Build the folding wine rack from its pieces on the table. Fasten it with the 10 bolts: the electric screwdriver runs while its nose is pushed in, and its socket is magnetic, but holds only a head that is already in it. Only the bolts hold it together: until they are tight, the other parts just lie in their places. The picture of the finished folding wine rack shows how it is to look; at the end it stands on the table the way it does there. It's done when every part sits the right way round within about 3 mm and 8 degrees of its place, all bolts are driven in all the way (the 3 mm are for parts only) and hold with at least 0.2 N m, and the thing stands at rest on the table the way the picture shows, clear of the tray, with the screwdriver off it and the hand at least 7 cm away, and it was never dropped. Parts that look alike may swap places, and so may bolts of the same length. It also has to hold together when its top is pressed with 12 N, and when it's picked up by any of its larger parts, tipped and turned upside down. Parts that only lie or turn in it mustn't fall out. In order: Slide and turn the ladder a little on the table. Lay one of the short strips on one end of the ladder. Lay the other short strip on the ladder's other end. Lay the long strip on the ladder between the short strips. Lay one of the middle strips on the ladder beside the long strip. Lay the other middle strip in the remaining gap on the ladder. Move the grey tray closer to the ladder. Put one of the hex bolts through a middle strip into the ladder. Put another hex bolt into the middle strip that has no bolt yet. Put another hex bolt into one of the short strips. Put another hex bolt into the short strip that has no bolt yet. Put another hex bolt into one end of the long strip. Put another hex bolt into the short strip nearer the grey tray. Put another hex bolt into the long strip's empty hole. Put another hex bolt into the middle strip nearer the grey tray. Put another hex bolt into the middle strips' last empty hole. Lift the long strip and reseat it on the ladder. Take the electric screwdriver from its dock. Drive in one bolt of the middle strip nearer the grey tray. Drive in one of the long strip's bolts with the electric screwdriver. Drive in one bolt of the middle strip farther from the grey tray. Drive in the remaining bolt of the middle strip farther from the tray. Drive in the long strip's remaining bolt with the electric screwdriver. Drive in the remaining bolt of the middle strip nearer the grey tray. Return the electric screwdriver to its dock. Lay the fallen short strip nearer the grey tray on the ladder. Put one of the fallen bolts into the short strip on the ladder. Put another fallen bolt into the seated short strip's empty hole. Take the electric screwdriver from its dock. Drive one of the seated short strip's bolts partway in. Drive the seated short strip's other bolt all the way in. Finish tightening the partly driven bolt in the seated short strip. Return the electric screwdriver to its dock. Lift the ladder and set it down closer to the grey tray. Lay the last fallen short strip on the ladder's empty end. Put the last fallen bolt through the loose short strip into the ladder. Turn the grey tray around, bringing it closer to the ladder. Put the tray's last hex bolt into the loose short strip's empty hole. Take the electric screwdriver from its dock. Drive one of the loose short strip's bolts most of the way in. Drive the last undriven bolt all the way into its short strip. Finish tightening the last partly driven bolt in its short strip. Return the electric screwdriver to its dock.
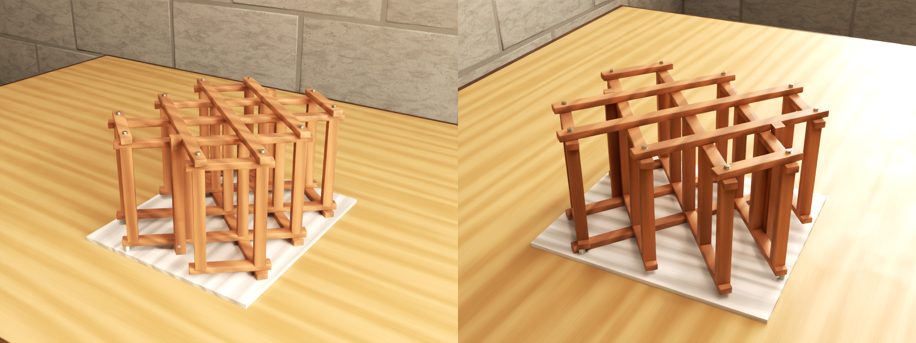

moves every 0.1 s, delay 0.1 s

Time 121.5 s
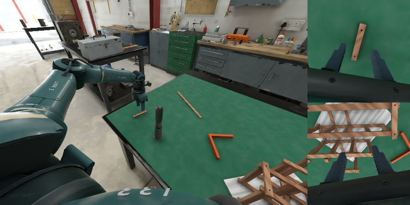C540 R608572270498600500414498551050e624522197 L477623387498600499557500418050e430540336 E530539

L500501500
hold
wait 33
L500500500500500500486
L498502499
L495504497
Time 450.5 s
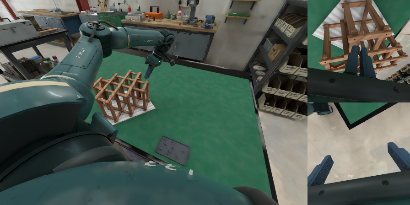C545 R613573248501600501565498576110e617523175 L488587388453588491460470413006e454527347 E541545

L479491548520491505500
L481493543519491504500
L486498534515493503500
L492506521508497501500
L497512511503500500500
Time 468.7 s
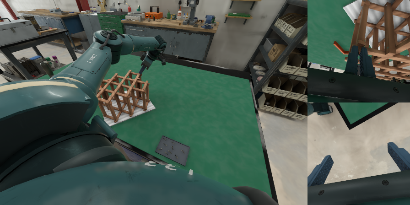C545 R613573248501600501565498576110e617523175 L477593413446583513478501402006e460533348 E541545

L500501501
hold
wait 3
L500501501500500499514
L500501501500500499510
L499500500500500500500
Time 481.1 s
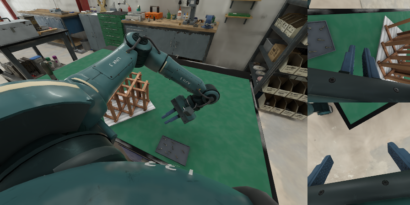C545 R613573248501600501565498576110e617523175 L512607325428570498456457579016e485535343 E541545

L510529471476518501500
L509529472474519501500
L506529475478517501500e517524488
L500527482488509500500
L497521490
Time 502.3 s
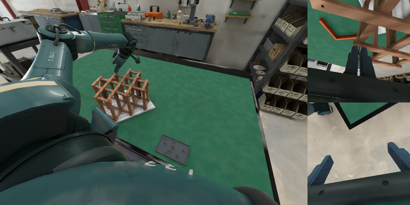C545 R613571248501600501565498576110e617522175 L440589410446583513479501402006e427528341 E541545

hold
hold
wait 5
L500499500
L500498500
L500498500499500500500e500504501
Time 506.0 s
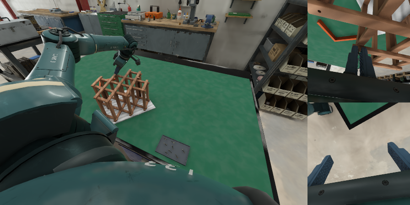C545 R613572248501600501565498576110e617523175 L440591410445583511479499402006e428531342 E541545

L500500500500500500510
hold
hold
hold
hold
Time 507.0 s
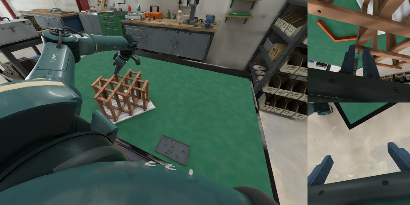C545 R613572248501600501565498576110e617523175 L440591410445583511479499402016e428531342 E541545

hold
hold
hold
hold
hold
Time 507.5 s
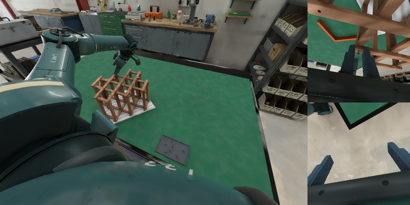C545 R613572248501600501565498576110e617523175 L440591410445583511479499402016e428531342 E541545

hold
hold
hold
hold
hold
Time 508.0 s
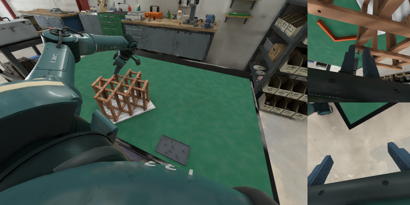C545 R613572248501600501565498576110e617523175 L440591410445583511479499402016e428531342 E541545

hold
hold
hold
hold
hold
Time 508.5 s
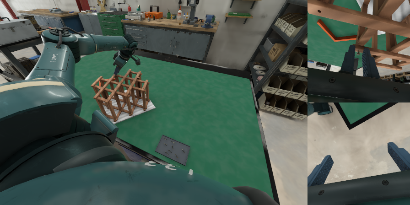C545 R613572248501600501565498576110e617523175 L440591410445583511479499402016e428531342 E541545

hold
hold
hold
hold
hold
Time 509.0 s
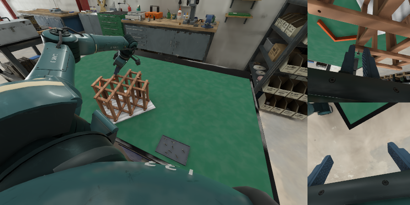C545 R613572248501600501565498576110e617523175 L440591410445583511479499402016e428531342 E541545

hold
hold
hold
hold
hold
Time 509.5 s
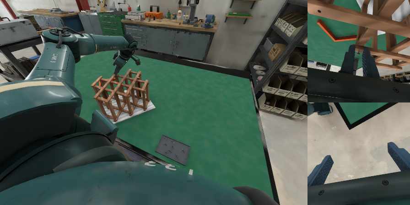C545 R613572248501600501565498576110e617523175 L440591410445583511479499402016e428531342 E541545

hold
hold
hold
hold
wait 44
L502497500
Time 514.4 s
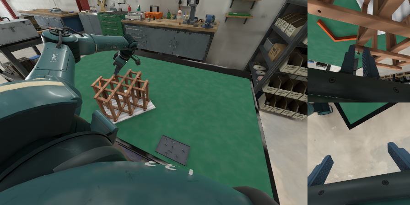C545 R613572248501600501565498576110e617523175 L440591410445583511479499402016e428531342 E541545

L504493499
L507486499
L508480498
L506480499
L503485499
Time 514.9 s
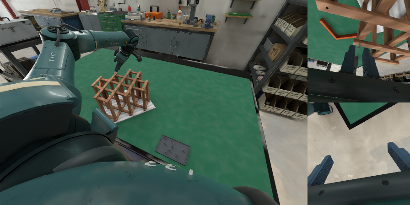C545 R613572248501600501565498576110e617523175 L443585409446583511479499402016e428529342 E541545

L501492500
L500497500
hold
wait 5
B499501504
B496504516
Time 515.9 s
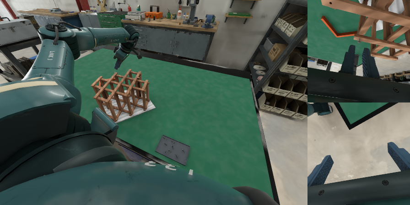C545 R613572248501600501565498576110e617523175 L443582409445583511479499402016e428528342 E541545

B491508534
B486511550
B484514560
B484514561
B485513555
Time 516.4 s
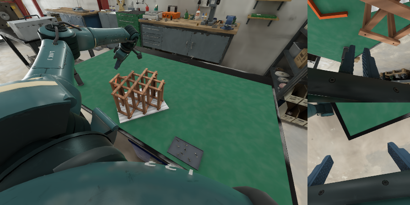C545 R613572248501600501565498576110e617523175 L443582409445583511479499402016e429528342 E541545

B488509542
B494505524
hold
hold
hold
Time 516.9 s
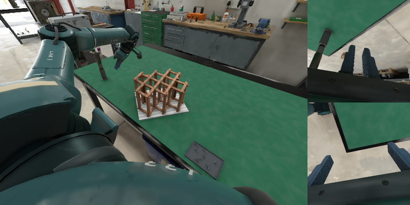C545 R613572248501600501565498576110e617523175 L443582409446583511479499402016e429528342 E541545

hold
hold
hold
hold
hold
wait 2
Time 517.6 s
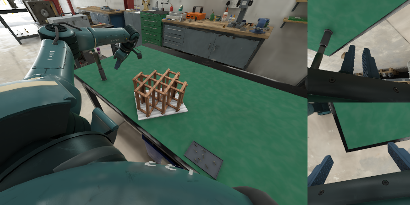C545 R613572248501600501565498576110e617523175 L443582409445583511479499402016e428528342 E541545

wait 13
L501500499
L505500496498501500500
L511500491495503500500
L521501481491505499500
L530501473488507498500
L537500467485508497500
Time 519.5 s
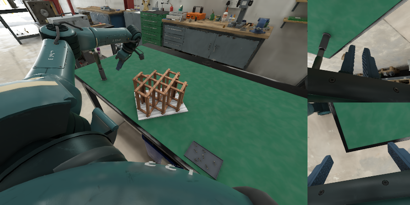C545 R613572248501600501565498576110e617523175 L446582406446584509476495403016e429528342 E541545

L540500465484509497500
L541501464483509497500
L541502463483510496500
L541502463483510495500e517497505
L541501463484510494500
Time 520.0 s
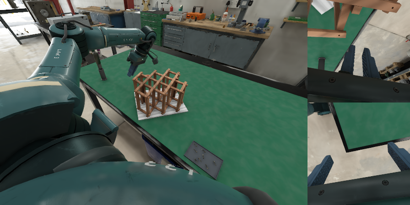C545 R613572248501600501565498576110e617523175 L466583388450586493460471413016e436527344 E541545

L542500464484509494500
L541500465484509493500e522495504
L541500464484509492500
L541500464485509492500e522497503
L541501465485510492500
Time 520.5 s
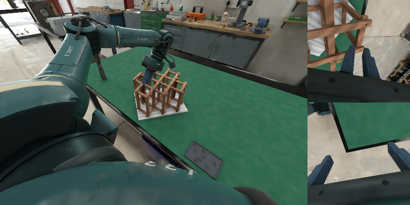C545 R613572248501600501565498576110e617523175 L488583369457587477442453433016e446525346 E541545

L541501466486510491500
L540505466486509490500
L538510467486508490500
L536518469486508490500e523512501
L535524470486509489500
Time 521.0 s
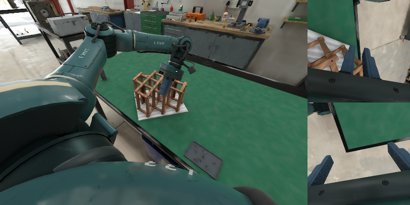C545 R613572248501600501565498576110e617523175 L511586349465584459423449461016e459529348 E541545

L534528470487509488500
L534529470487508487500
L534529472488508487500
L534529472488508487500
L534529471488508487500
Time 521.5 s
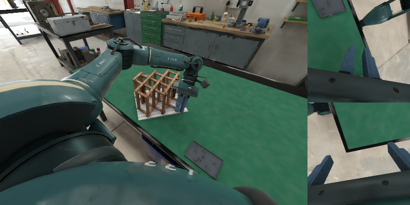C545 R613572248501600501565498576110e617523175 L527598334474579445410459484016e471539347 E541545

L533528471489507486500
L533528471490507485500
L534528471489507485500
L532528472489507484500
L528528473490506484500
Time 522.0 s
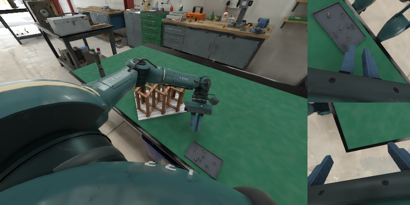C545 R613572248501600501565498576110e617523175 L547615317484571431401484506016e484555341 E541545

L520526477494503490500
L511522483
L505515490
L501508496
hold
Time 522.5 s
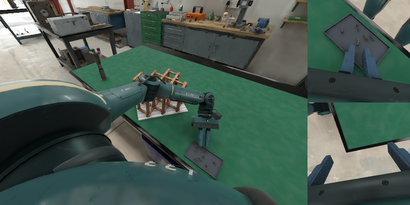C545 R613572248501600501565498576110e617523175 L556627306490565425401500513016e492565334 E541545

hold
hold
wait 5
L500501500
hold
hold
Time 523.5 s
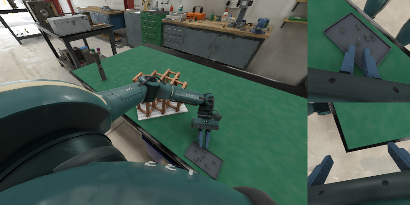C545 R613572248501600501565498576110e617523175 L556628306490566425401500512016e492566334 E541545

hold
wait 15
L500500499500500500503
L500500497
L499502493500499500495
L499504487500497500500
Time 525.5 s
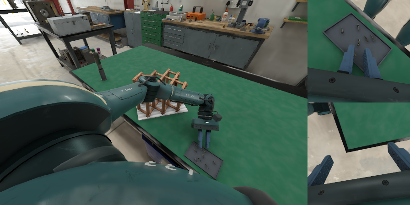C545 R613572248501600501565498576110e617523175 L556628305490566425401500512019e492566334 E541545

L499506483501497500500
L499507485
L499508489
L499506494
L500504498
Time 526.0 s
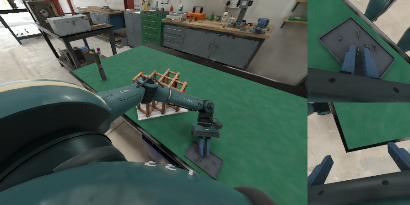C545 R613572248501600501565498576110e617523175 L555632298493566425400499509014e489568335 E541545

hold
hold
L500500500
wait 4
L500501500
L500502500
L500503500
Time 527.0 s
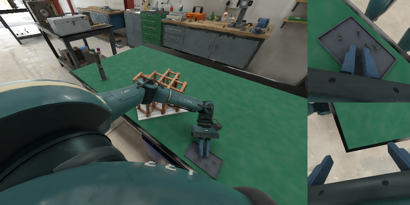C545 R613572248501600501565498576110e617523175 L555633298493566425400499509014e489568334 E541545

L500503500
L500503500
L500503500
L500500500
hold
hold
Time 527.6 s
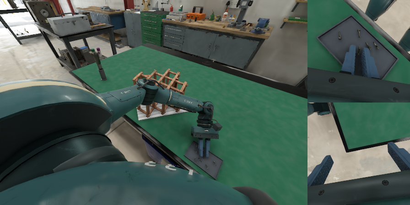C545 R613572248501600501565498576110e617523175 L555634298493566425400499509014e490569334 E541545

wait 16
L500500500500500500486
hold
hold
hold
hold
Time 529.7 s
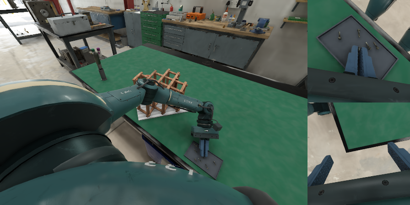C545 R613572248501600501565498576110e617523175 L555634298493566425400499509006e490569334 E541545

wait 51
L500499500
L499496500
L499491501
L498484504
L494478509501499502500
L488473517505497507500
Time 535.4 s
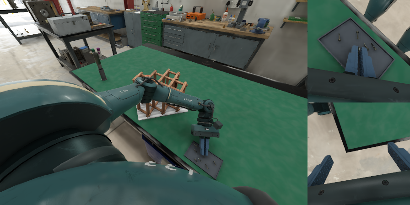C545 R613572248501600501565498576110e617523175 L555631298493566426400499509006e488567335 E541545

L483471525509496512500
L480470530511495513500
L478469532512495513500
L477469532512495513500
L477468533512494513500
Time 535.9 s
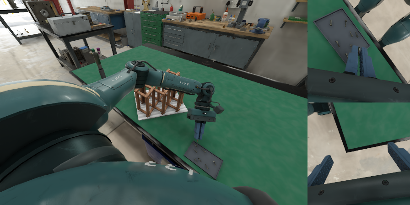C545 R613572248501600501565498576110e617523175 L546614312486576436402481500006e481553343 E541545

L478468533512494512500e487468507
L478468533513494511500
L478468533513493511500
L477468534514493510500
L476471534514493510500
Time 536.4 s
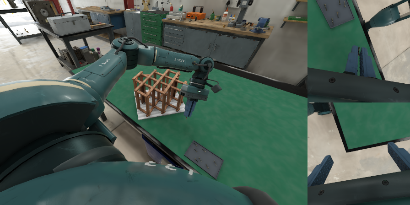C545 R613571248501600501565498576110e617522175 L534596330475585453409463481006e474536346 E541545

L476473535514493510500
L476478536514492509500
L474485539514492508500e487483500
L472492542515492508500
L471496543515493507500
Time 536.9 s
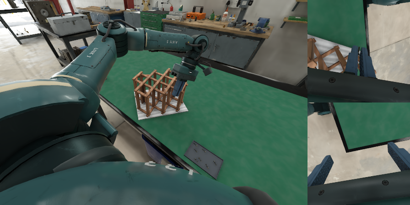C545 R613571248501600501565498576110e617522175 L521584349467590471420457458006e466526347 E541545

L471498544515492506500
L471497543515492506500
L470497543516492506500
L470497544517492505500
L471497545517492504500
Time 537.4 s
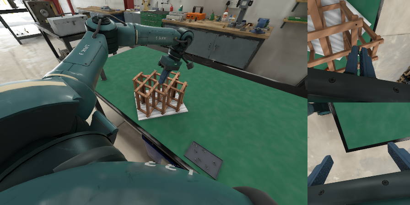C545 R613572248501600501565498576110e617523175 L506582372459591491433463436006e459524347 E541545

L471497545516493503500e490495499
L471497544517493503500
L471497543517492502500
L471497543518492502500
L473498541517493501500
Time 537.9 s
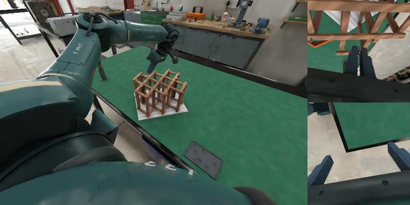C545 R613572248501600501565498576110e617523175 L491581395454588512445482418006e453523346 E541545

L478501535515494501500
L483505526511496500500
L491509515
L496512506
L499513501500500500500
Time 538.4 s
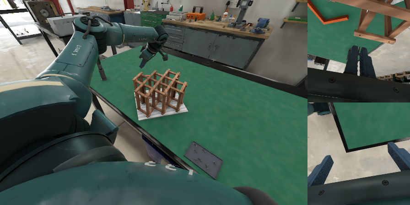C545 R613572248501600501565498576110e617523175 L480581411451583526454500411006e451525347 E541545

L500511500
L500508500
hold
L501501500
hold
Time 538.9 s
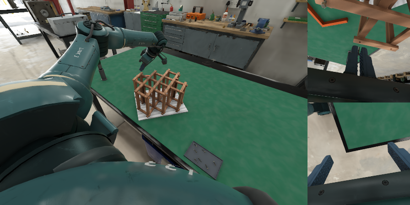C545 R613572248501600501565498576110e617523175 L480587411451583526454501411006e451527347 E541545

hold
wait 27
L500502500
L500504500500500501500
L499506501499500501500
L499505501
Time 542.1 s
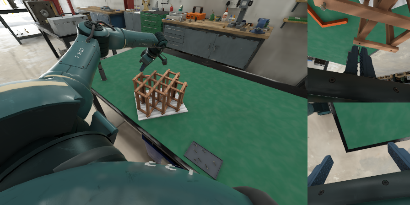C545 R613572248501600501565498576110e617523175 L480588411451583526454500411006e452527347 E541545

L500505500
hold
L500503500
L500502500
L500502500
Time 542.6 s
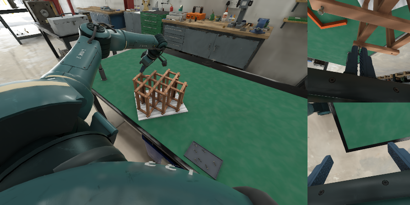C545 R613572248501600501565498576110e617523175 L480590412451583525454499411006e452528347 E541545

L500502500
L500502500
L500502500
L500502500
L500502500
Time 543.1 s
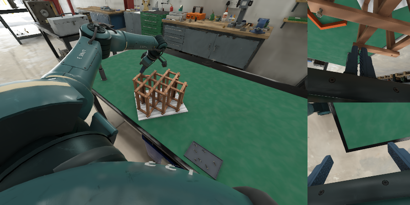C545 R613572248501600501565498576110e617523175 L480591412451583525454499411006e452529347 E541545

L500502500500500499500
L500502500500500498500
L499502500
L500502500
L500502500
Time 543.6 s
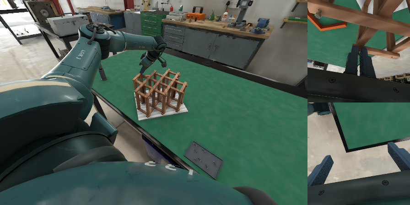C545 R613572248501600501565498576110e617523175 L480592412452584525454500411006e452529347 E541545

L500502500
hold
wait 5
L500501500500500500514
L500501500500500500510
hold
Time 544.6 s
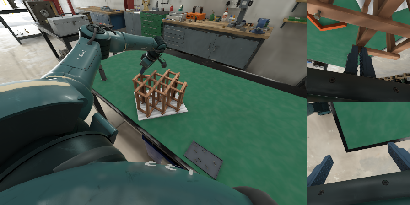C545 R613572248501600501565498576110e617523175 L480592412452584525454500411007e452529347 E541545

hold
hold
hold
hold
hold
